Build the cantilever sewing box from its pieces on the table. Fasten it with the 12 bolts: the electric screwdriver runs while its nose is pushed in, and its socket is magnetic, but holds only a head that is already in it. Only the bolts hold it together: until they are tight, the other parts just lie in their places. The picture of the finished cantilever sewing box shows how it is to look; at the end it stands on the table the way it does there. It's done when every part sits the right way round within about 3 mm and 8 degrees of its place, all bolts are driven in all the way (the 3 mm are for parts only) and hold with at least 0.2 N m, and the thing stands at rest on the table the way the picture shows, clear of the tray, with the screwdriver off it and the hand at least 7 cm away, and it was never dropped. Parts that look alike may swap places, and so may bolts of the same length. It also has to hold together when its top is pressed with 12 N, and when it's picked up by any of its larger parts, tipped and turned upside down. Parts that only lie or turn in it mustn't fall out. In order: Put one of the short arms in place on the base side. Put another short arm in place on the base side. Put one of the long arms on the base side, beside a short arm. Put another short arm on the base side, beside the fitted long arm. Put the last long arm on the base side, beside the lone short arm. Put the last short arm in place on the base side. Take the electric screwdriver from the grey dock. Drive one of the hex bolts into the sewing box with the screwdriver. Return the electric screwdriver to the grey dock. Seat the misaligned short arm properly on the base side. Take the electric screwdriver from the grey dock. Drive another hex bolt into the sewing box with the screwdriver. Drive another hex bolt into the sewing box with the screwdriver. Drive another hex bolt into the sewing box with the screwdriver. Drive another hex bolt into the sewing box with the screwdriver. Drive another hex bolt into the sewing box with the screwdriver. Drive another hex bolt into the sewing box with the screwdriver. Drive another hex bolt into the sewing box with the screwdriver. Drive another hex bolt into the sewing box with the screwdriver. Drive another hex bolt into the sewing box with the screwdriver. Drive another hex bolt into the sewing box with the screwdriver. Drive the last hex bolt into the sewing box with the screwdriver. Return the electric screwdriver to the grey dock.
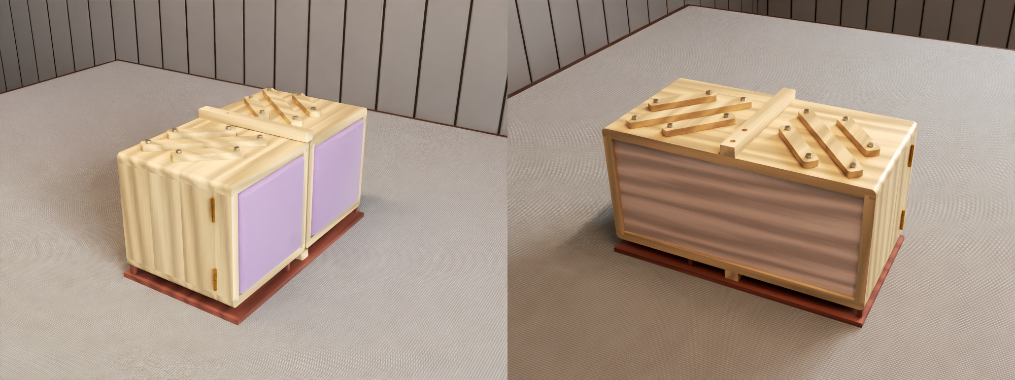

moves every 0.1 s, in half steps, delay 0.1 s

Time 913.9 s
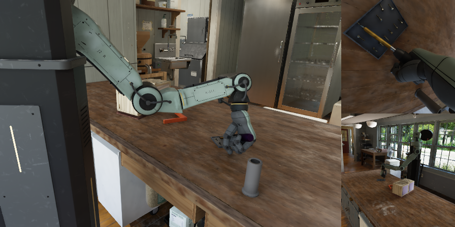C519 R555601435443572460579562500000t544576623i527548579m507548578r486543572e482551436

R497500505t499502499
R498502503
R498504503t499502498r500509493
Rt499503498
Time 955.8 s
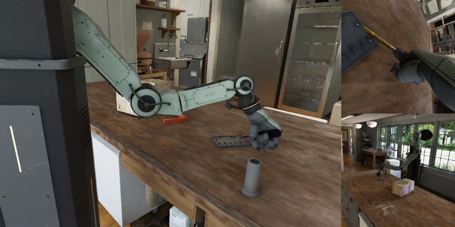C519 R587601433488590457596521517000t544576623i527549579m507548579r487544572e482551433

hold
hold
hold
hold
Rr499509494
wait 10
Rm499507491
hold
hold
Rm500507491
hold
Ri501507490
hold
hold
hold
hold
hold
Rm501507491
hold
hold
hold
hold
Rm500507491
hold
hold
hold
hold
hold
hold
hold
Ri501508491
hold
hold
hold
hold
hold
hold
hold
hold
hold
R496498500502502501500
R492500502501504503500m499507491
R488502504500506504500
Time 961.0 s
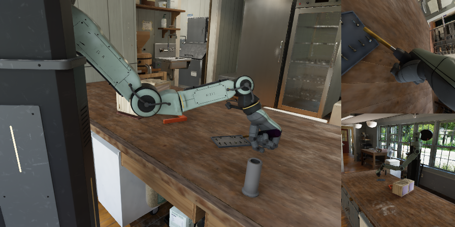C519 R586601433487590458596522516000t544575623i527548579m507548579r487544572e482551433

R485504505500508504500i502508491
R482506506500508504500m500507491
R482506506500508507500
R483502504500510507500
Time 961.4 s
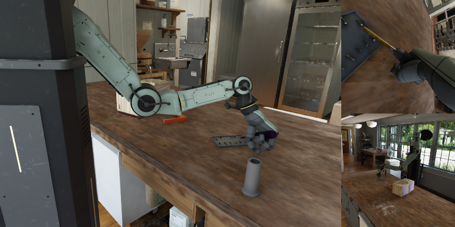C519 R582602434481589458596525511000t544575623i527548579m507548579r487544572e481552434

R488500504500508504500
R491500506
R497498508i501508491
R497498508
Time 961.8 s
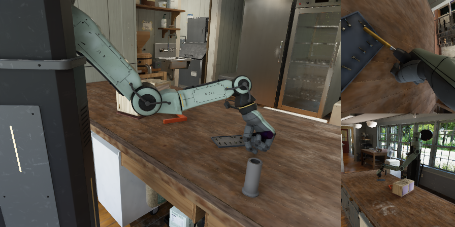C519 R580603435477588458596528506000t544575623i527548579m507548579r487544572e482551435

R497498512
R498498518
R498498518m501507491
R498496511
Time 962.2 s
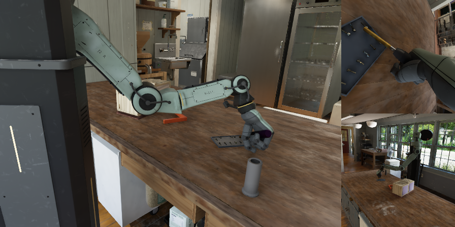C519 R579603439477588458596528506000t544575623i527548579m507548579r487544572e482551437

hold
R500498496
R501500491m500507491
R500500493
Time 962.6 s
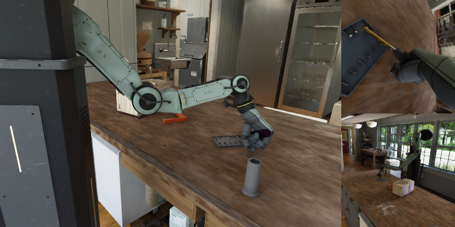C519 R579603439477588458596528506000t544575623i527548579m507548579r487544572e482551437

R500500496
R501502498
R500504500
Ri501508491
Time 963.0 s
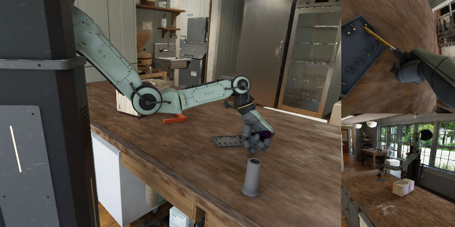C519 R579603438477588458596528506000t544575623i527548579m507548579r487544572e482551437

hold
Rt499503499
Rt499503498
Rt499504498
Rt498504498
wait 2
Rt498504497
Rt498505497
Ri500507490m499507491
hold
Rt498505497
Rt498506497m500507491
Ri501507490
Rt498506496
hold
Rr500509494
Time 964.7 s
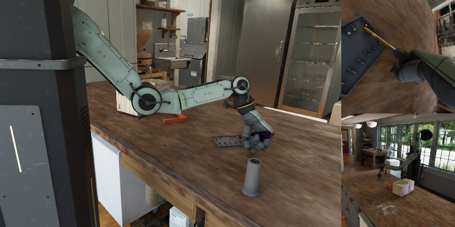C519 R579604438477588458596528507000t544577623i526549579m507548579r487544572e481551436

hold
Rt497506495i502507490m501507491
Rt497507495
hold
hold
hold
Rm500507491r499508493
Ri501507490
hold
hold
Rt497508495
Rr499509494
hold
hold
Rt497508494
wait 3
Rm499507491
Rr498508494
hold
Rm500507491
Rt497509493i501507489
hold
Rt497508494
R494496501500506500500t499502498r500509493
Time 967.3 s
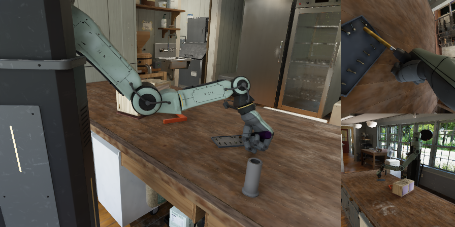C519 R579604438477588458596528507000t544578622i527549579m507548579r486544572e481551436

R486492500498514499500t500501499
R480492502498518499500t500501500
R476494501498518499500
R475496503500518500500m501507491
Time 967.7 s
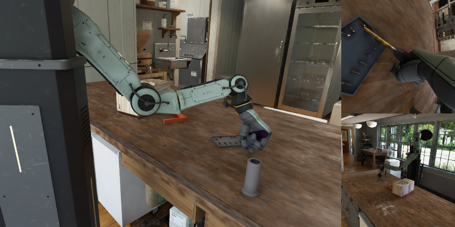C519 R576603438473588460596528496000t544576623i527548579m507548578r487544572e480552437

R475498506500518500500
R482498506500512500500r499509494
R492498505500506500500i501507490
R500498504
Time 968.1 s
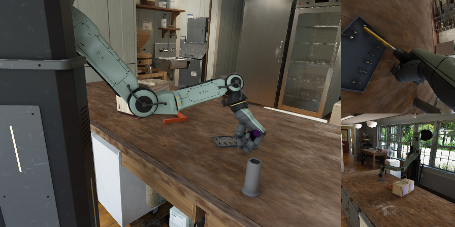C519 R571603439469588463595527486000t545575624i527548579m507548579r487544572e478553438

Rm500507491
R502498504
R500500507
R500500507
